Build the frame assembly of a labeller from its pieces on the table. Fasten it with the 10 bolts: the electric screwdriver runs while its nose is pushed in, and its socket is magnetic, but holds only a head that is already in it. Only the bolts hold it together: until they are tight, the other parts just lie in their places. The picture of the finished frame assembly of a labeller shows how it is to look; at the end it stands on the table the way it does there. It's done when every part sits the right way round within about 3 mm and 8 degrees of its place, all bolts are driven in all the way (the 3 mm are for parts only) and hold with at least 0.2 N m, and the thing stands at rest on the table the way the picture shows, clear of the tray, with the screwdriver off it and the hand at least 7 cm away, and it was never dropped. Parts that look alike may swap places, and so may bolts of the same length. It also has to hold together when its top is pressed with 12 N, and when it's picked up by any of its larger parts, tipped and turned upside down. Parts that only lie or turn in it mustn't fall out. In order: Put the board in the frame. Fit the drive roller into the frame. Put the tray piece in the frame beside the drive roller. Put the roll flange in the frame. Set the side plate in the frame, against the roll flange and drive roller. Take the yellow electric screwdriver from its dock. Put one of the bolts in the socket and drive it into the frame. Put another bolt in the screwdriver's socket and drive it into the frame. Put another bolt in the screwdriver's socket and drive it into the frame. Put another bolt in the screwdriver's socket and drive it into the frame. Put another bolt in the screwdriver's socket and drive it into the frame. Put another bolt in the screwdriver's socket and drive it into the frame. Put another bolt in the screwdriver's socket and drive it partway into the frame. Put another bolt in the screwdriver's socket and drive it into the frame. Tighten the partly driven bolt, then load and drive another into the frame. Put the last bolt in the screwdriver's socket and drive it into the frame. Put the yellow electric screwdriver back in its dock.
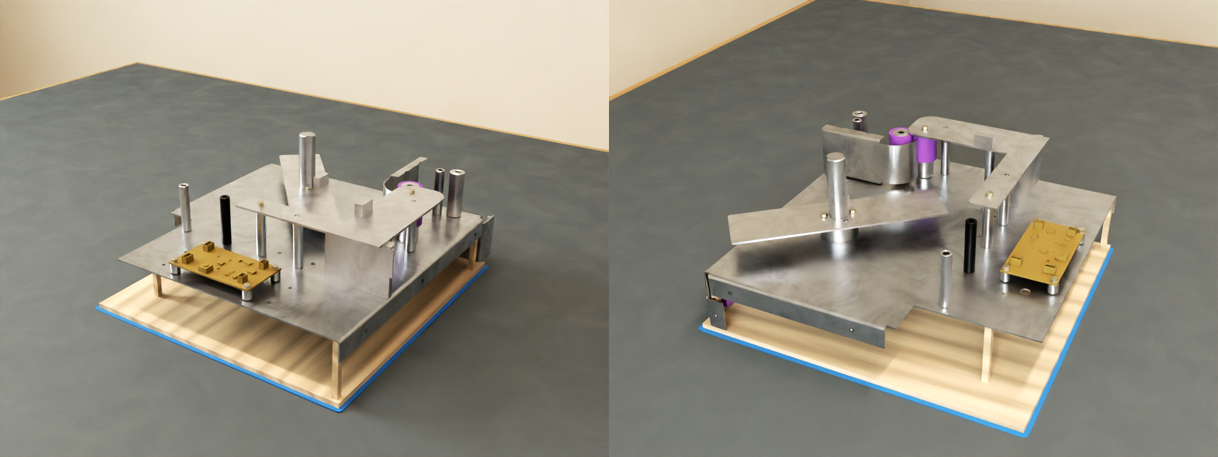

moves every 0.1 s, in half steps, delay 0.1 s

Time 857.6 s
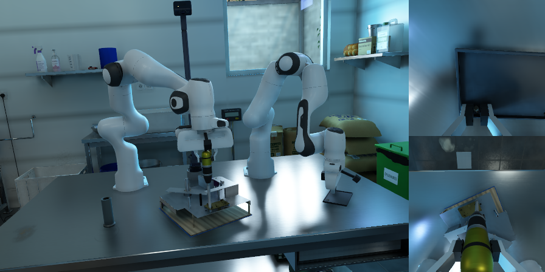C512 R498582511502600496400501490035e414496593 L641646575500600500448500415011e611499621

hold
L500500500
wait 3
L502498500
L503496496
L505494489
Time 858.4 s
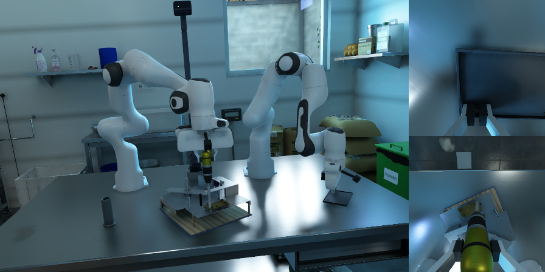C512 R498582511502600496400501490035e414496593 L641646575500600500448500415006e611499621

L504496487
L506500487
L505504489
L501504494
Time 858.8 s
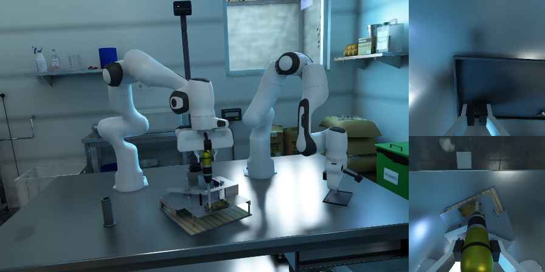C512 R498582511502600496400501490035e414496593 L642645573500600500448500415006e611500621

L502502498
L502502500500500500505
hold
hold
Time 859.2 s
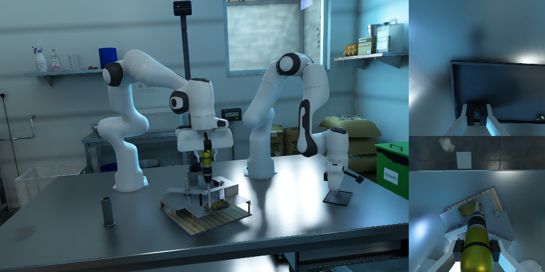C512 R498582511502600496400501490035e414496593 L642646572500600500448500415009e611500620

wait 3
L498498500
L496498502
L494496503
L493496505
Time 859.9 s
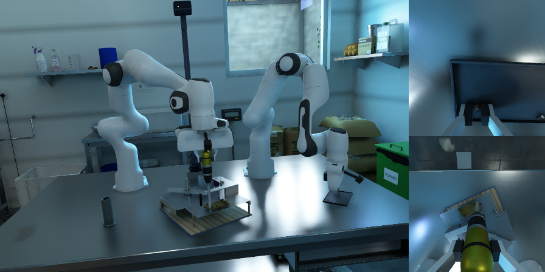C512 R498582511502600496400501490035e414496593 L642646572500600500448500415011e611500620

L491496505
L491498507
L493500505
L496500502
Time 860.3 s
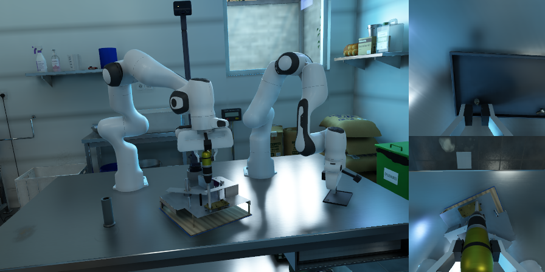C512 R498582511502600496400501490035e414496593 L640645573500600500448500415011e610499621

hold
hold
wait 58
L498500500500498500500
L498502498500496500500
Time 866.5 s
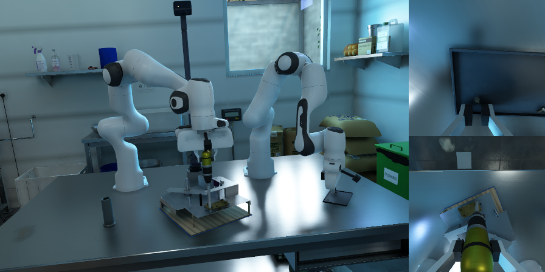C512 R498582511502600496400501490035e414496593 L640645573500600500448500415011e610499621

L498504498500496500500
L500504498500496500500
hold
hold
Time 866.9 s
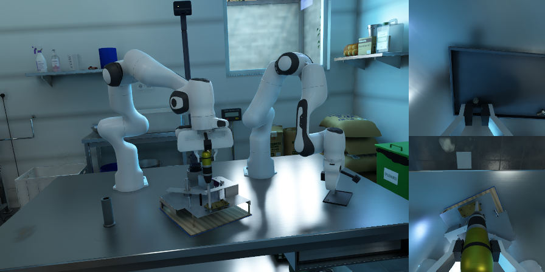C512 R498582511502600496400501490035e414496593 L639646573500600500450500413011e610499620

L500500500
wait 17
L500502500
hold
L500502502
hold
L500502500500500500497
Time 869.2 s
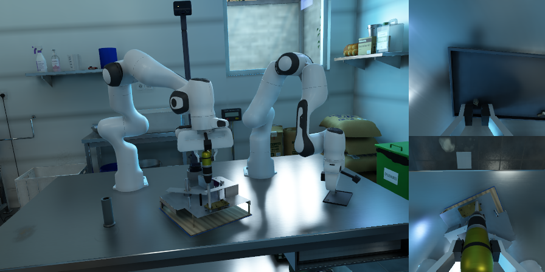C512 R498582511502600496400501490035e414496593 L639646573500600500451500413011e610500620

hold
L500500500500500500509
L500502500500500500503
hold
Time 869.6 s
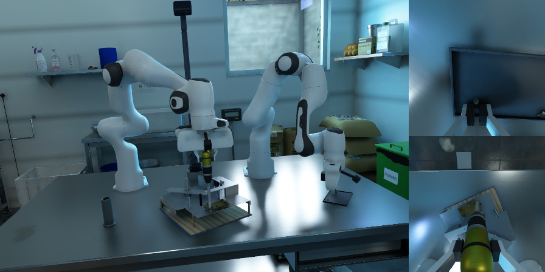C512 R498582511502600496400501490035e414496593 L639646573500600500451500413006e610500620

L500500500
hold
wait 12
L500500500500500500497
hold
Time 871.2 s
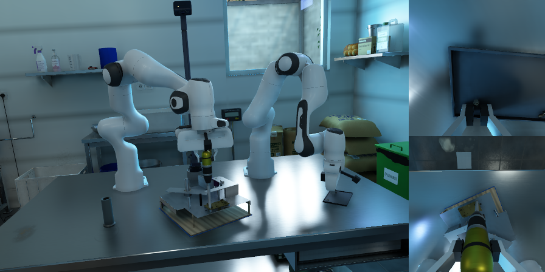C512 R498582511502600496400501490035e414496593 L639646573500600501451500413008e610500620

hold
hold
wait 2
L500500500500500500496
hold
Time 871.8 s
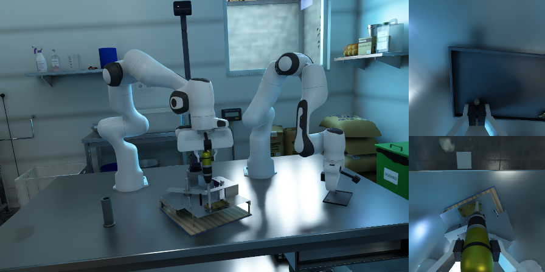C512 R498582511502600496400501490035e414496593 L639646573500600501451500413002e610500620

hold
L500500500500500500509
hold
hold
hold
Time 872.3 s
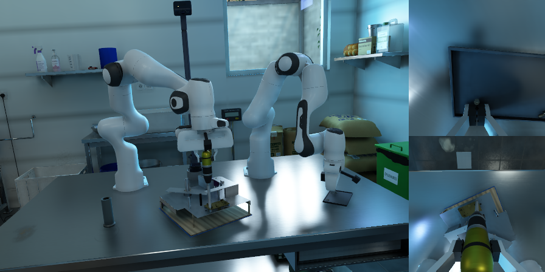C512 R498582511502600496400501490035e414496593 L639646573500600501451500413002e610500620

hold
L500500500500500500509
hold
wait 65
R502500500
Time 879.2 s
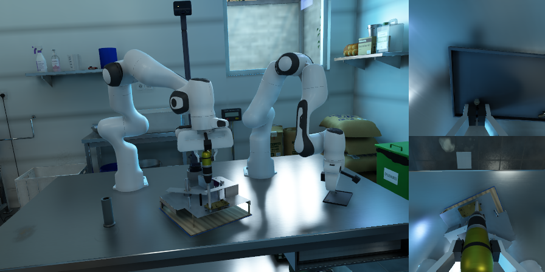C512 R498582511502600496400501490035e414496593 L639646573500600501451500413003e610500620

R502502500
R502504500
R500502498
hold
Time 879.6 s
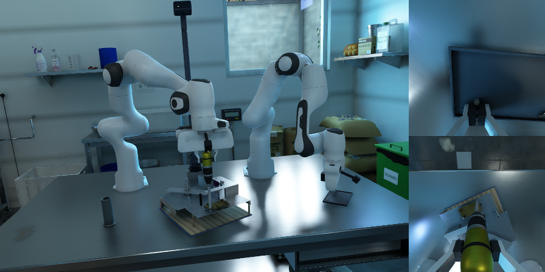C512 R498583511501600496400501490035e415496593 L639646573500600501451500413003e610500620

hold
R500500500
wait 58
R500500500
R500504500
R500508500
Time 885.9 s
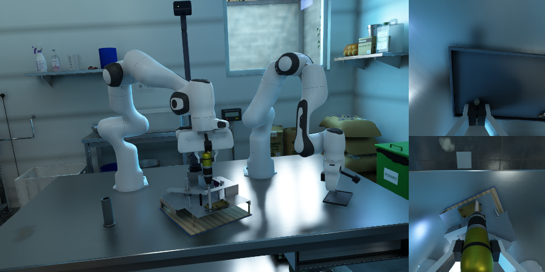C512 R498583511501600496400501490035e415496592 L639646573500600501451500413003e610500620

R500510500
R500510500
hold
R500510500
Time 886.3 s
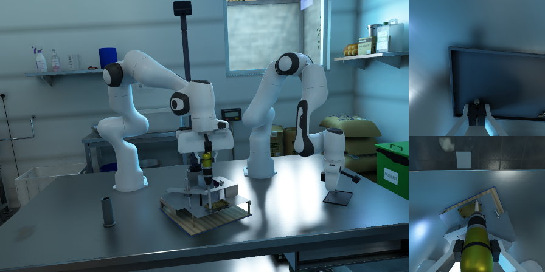C512 R498583511501600496400501490035e415497592 L639646573500600501451500413003e610500620

hold
R500512500
hold
hold
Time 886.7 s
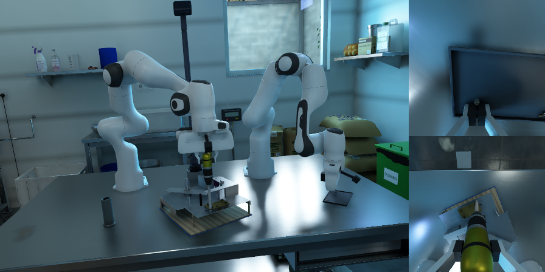C512 R498584511501600496400501490035e415497592 L639646573500600501451500413003e610500620

R498510500
hold
R498512500
hold
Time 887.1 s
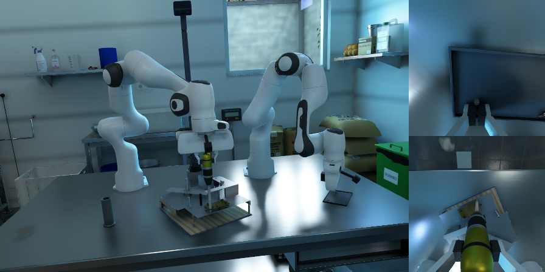C512 R498584511502600496400501490035e415497592 L639646573500600501451500413003e610500620

hold
hold
R500512500
hold
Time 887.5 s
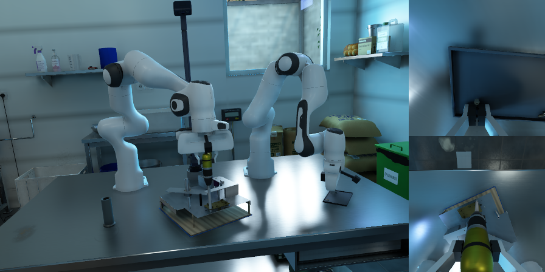C512 R498584511502600496400501490035e415497592 L639646573500600501451500413003e610500620

hold
hold
hold
hold
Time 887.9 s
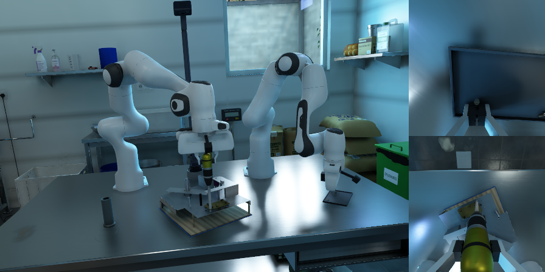C512 R498584511501600496400501490035e415497592 L639646573500600501451500413003e610500620

hold
hold
R500512500
hold
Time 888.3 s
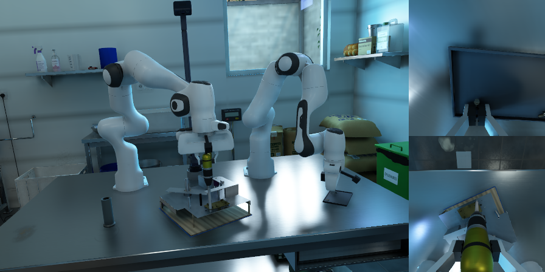C512 R498584511501600496400501490035e415497592 L639646573500600501451500413003e610500620

hold
R498512500
hold
hold
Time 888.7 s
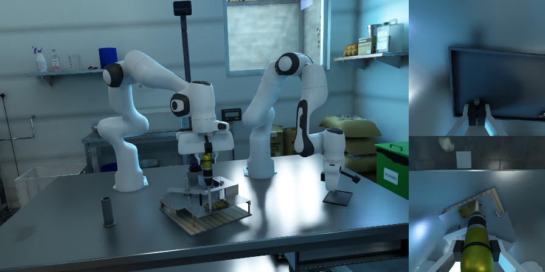C512 R498584511501600496400501490035e415497592 L639646573500600501451500413003e610500620

hold
hold
hold
hold
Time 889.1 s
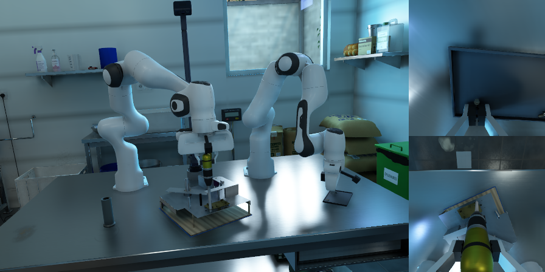C512 R498585511501600496400501490035e415497592 L639646573500600501451500413003e610500620

hold
R500512500
hold
hold
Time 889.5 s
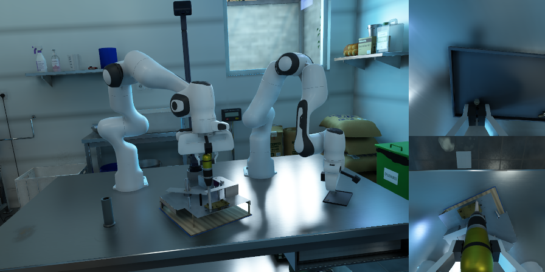C512 R498585511501600496400501490035e415497592 L639646573500600501451500413003e610500620

hold
hold
hold
hold
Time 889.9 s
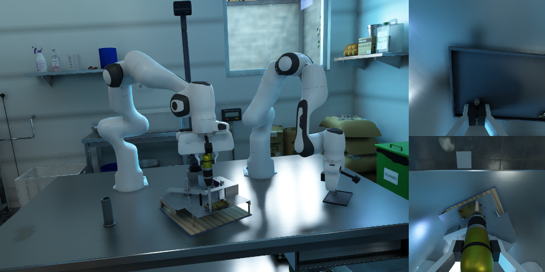C512 R498585511501600496401501489035e415497592 L639646573500600501451500413003e610500620

hold
hold
Re520498516
hold
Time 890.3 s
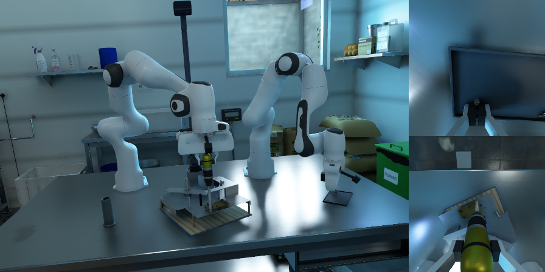C512 R498585511501600496400501490035e415497592 L639646573500600501451500413003e610500620

hold
hold
hold
hold
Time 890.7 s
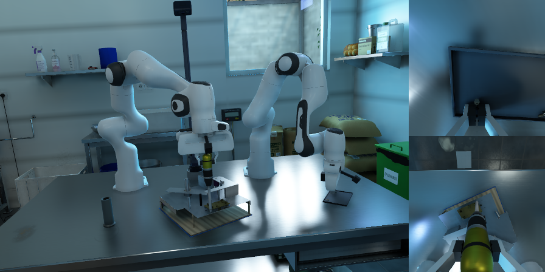C512 R498585511501600496400501490035e417497594 L639646573500600501451500413003e610500620

R500508500
R500504502
R498494502
R498482502
